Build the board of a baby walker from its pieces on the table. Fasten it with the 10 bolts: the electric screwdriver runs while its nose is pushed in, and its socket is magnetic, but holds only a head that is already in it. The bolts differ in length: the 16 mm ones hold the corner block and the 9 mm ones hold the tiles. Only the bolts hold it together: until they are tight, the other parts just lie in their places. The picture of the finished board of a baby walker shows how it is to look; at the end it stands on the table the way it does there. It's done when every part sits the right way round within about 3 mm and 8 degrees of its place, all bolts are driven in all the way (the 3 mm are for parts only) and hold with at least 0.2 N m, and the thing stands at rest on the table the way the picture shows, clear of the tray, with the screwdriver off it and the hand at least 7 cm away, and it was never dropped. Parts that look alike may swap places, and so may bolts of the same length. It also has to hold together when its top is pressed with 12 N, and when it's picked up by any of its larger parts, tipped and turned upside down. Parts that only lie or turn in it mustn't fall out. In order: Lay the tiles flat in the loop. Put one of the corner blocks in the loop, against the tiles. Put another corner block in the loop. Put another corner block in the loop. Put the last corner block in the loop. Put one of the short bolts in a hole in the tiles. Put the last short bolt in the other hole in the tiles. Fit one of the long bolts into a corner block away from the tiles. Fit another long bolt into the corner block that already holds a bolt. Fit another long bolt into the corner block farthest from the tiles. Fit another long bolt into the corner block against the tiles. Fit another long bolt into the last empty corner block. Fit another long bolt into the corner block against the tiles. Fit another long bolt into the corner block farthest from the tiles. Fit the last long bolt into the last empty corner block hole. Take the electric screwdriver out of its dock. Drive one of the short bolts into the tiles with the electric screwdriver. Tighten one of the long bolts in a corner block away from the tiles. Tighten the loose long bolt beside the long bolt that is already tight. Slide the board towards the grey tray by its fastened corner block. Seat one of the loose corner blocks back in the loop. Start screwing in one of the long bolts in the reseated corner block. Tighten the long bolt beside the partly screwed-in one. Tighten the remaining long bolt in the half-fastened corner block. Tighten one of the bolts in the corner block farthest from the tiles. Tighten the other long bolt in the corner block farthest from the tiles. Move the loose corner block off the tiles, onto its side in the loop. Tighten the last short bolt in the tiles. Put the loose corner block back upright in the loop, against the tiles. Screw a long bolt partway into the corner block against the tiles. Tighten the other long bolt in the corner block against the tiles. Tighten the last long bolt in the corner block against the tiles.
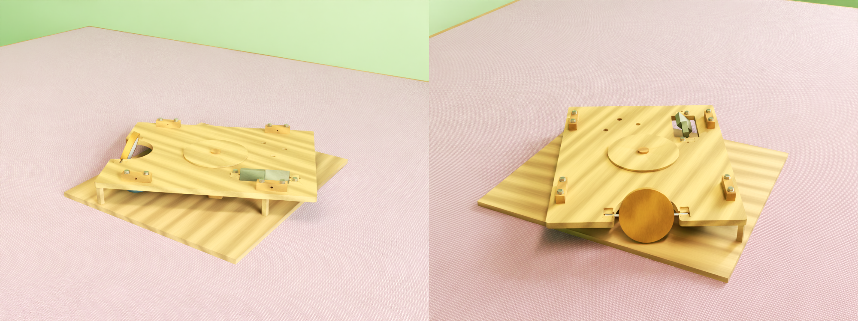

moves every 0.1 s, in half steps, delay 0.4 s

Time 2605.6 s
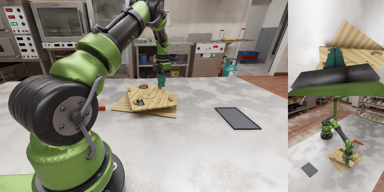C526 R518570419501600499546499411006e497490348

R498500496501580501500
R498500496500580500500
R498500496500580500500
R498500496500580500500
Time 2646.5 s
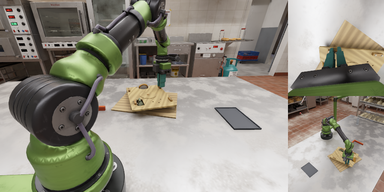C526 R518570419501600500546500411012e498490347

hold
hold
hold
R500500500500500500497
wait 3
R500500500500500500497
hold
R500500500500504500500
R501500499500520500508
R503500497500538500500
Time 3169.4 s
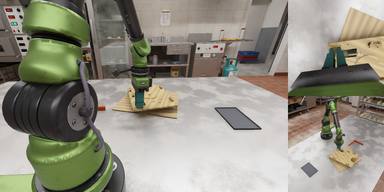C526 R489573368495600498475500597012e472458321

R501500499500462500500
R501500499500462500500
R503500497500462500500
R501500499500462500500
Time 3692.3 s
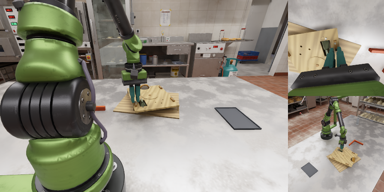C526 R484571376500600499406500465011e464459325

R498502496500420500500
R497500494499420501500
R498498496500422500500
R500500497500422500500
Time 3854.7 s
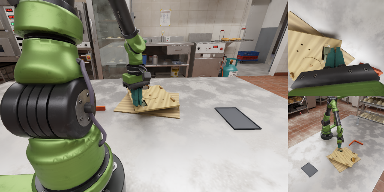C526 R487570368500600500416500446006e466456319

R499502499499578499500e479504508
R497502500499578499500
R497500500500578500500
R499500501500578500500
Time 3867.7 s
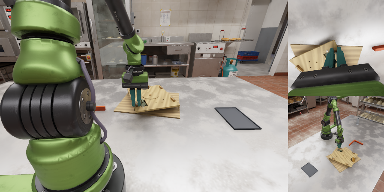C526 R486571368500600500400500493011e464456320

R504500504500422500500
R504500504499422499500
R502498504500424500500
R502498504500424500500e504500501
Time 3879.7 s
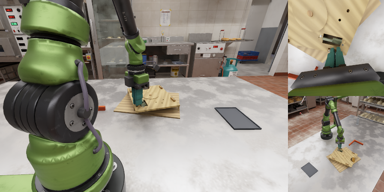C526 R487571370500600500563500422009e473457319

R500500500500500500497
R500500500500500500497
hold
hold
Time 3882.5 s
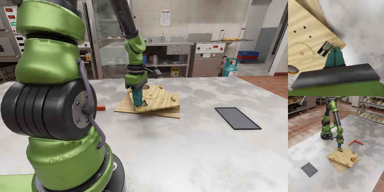C526 R488571369500600500452500413006e468456319

R494498500500578500500
R494498500500578500500
R494498500500578500500
R496498502500576500500
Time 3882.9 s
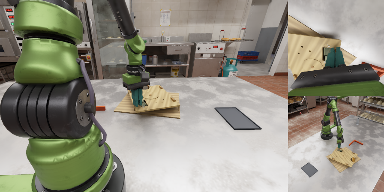C526 R487571368501600500416501446006e466456320

R496500502500576500500e479502505
R496500502500578500500
R496498502500578500500
R496498502501578501500
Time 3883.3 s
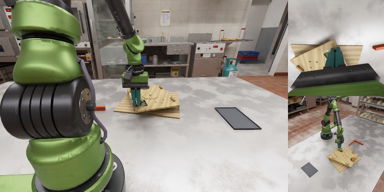C526 R486571368501600500400501508006e463457320

R497498503501578501500
R500498503500578500500
R500498503500576500500
R500498503500576500500
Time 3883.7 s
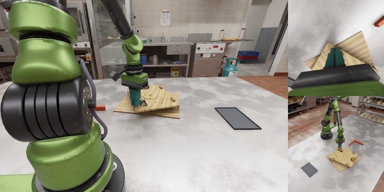C526 R485571369501600499421501561006e459457322

R500498506500576500500
R500500506501566499500
R500498503501550499505
R499498501500530500500
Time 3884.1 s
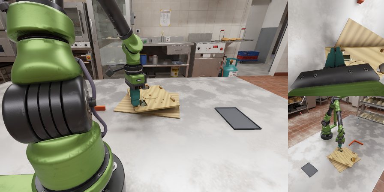C526 R485571369500600500466500594006e456458323

R500498500500512500500
R500500500
hold
R499500499500488500500
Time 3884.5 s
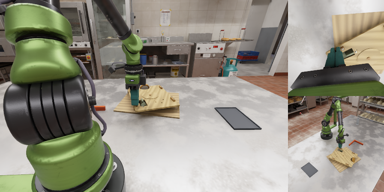C526 R485571370500600500513500599006e452459324

R500500497500472500500
R500500494500452500500
R500502494500434500500
R501502496500426500500
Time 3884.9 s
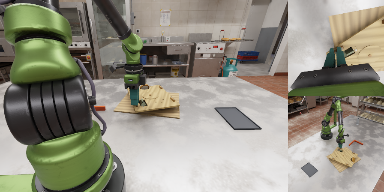C526 R485570370500600500519500598011e452459324

R501500496500424500500
R501498496500422500500
R501498499500422500500
R504500498500422500500
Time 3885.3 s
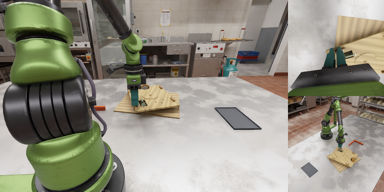C526 R485571369500600500486500599011e455458323

R504500498500422500500
R503500497499422499500
R501500499499424499500
R503500500499424501500
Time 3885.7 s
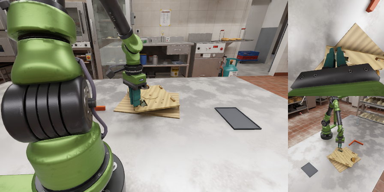C526 R485570368500600500435500576011e459457321

R506500500499422501500
R506498500500422500500
R504500501500422500500
R501500501500424500500e506500500
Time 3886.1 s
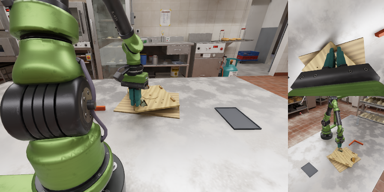C526 R486570368501600500404501528011e462457320

R504500501500422500500
R503500503500422500500
R503500503500422500500
R501500501500422500500
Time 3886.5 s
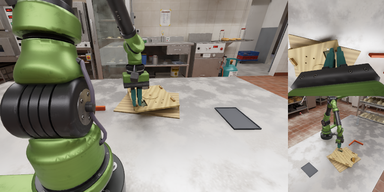C526 R487570368500600500404500471011e465456319

R503500503500424500500
R502500504500424500500
R499500504500422500500
R499500504500422500500
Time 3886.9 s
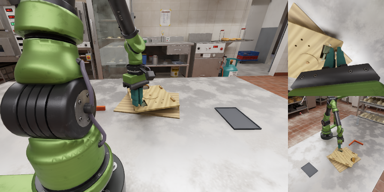C526 R487570369500600500435500424011e467456319

R502500504500422500500
R502500504500422500500
R500500503500424500500
R500500503500434500500
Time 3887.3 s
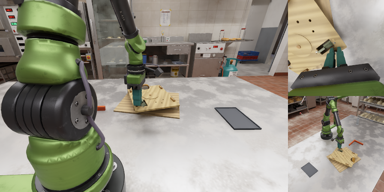C526 R488570369500600500486500401011e470456319

R499500501500450500500
R499500501500470500500
hold
hold
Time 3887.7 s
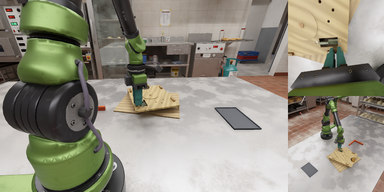C526 R488570370500600500542500409011e472457319

hold
hold
hold
hold
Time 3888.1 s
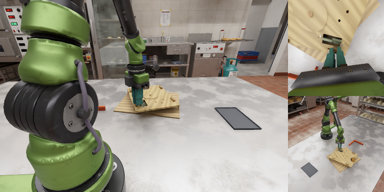C526 R488570370500600500563500423011e473457319

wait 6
R500500500500500500497
hold
hold
hold
R501500499500500500497
hold
R501500499500504500500
R501500499500518500500
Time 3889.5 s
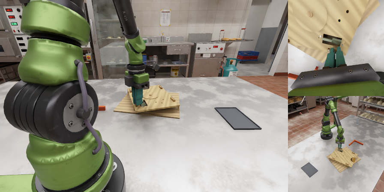C526 R487570370500600500563500422006e473457319

R501500499499536499500
R501500496499558499508
R501500496500572500500
R501500496500576500500
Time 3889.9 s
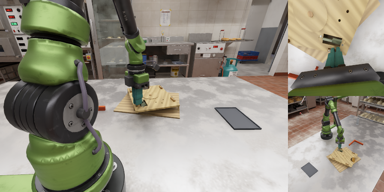C526 R487570370500600500562500422005e473457318

R501500496499576501500
R501500496500578500500
R498500496500578500500
R498502496499578499500e482500505
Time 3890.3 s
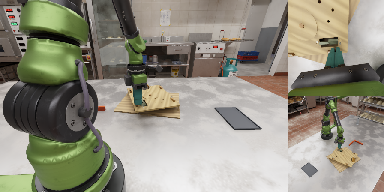C526 R488570370500600500528500404005e472457319

R497502497500578500500
R497500497500578500500
R497500497500576500500
R496500499500576500500
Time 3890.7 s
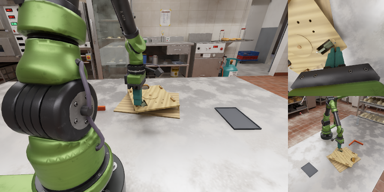C526 R488570369500600500472500404005e470456319

R496500499500578500500
R496500499500578500500
R496500499500578500500
R496500499501578501500
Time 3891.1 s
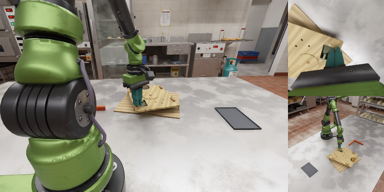C526 R487570369500600500424500435005e466456319

R496500499501578501500
R496500499500578500500
R496500502499578501500
R496500502499576501500
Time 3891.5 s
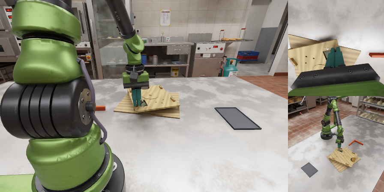C526 R487570368501600500401501486005e464457320

R497502503500576500500e478506510
R497502503500578500500
R497500503500578500500
R499502504500578500500
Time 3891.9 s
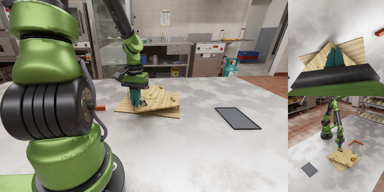C526 R486571368500600500410500543005e461457320

R499502504500578500500
R499500504501576499500
R500500503501572499500
R500500503500558500500
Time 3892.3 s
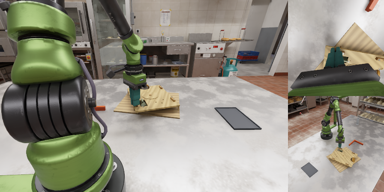C526 R485571369500600500447500585005e457458322

R500502503500540500514
R500502500500520500506
R500502500
hold
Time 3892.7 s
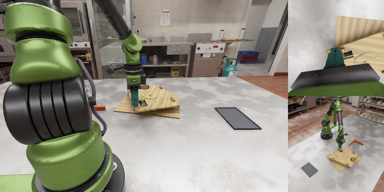C526 R485571370500600500500500600005e453459324

R500498503501494499497
R501500501500480500500
R500500497500462500500
R500500497500442500497
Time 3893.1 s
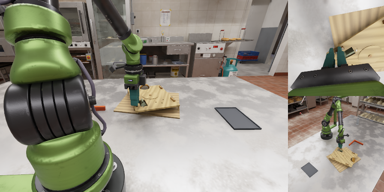C526 R485571370500600500519500598019e452460325

R500500497500430500500
R500500497500424500500
R501500496500422500500
R503500497500422500500
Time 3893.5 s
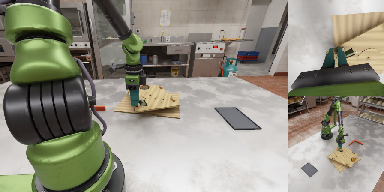C526 R485571370500600500505500600016e453459324

R503500497500422500500
R503498497500422500500
R504498498500422500500
R506498497500424500500
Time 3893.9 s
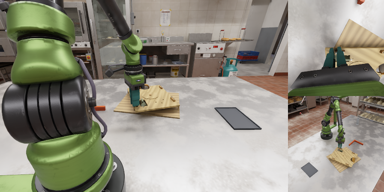C526 R485571369500600500452500588012e457458322

R506498497500424500500
R504500498500422500500
R504500498499422499500
R503500500499422499500
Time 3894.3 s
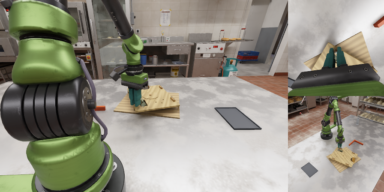C526 R485571368500600500416500554012e461457321

R503500503500422500500
R503500503500422500500
R506500503500424500500
R504500504500424500500
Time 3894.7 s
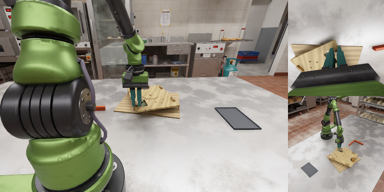C526 R487571368500600500400500493012e464456320

R502502504500422500500
R500500503500422500500
R502500504500422500500
R502500504500422500500e504502504
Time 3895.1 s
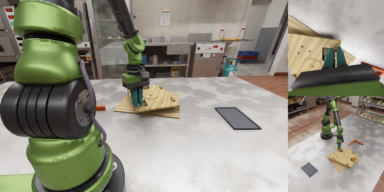C526 R487570368500600500420500440012e467456319

R500500503500422500500
R499500504500422500500
R500500506500424500500
R499500504500424500500
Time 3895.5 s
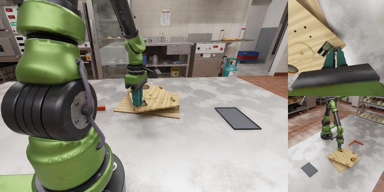C526 R488571369500600500466500406012e470456319

R497500503500428500500
R499500501500442500500
R500500500499458499500
hold
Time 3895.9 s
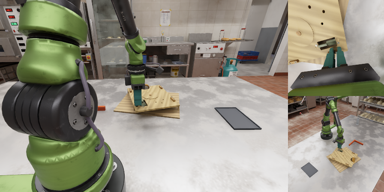C526 R488571370500600500522500402012e471457319

R499500499500494500500
hold
R500500500
hold
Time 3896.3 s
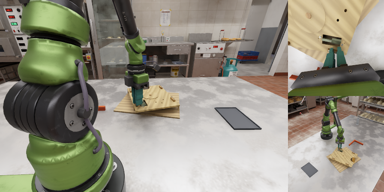C526 R487571371500600500561500421012e473457319

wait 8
R500500500500500500497
R500500500500500500508
hold
R500500500500500500497
hold
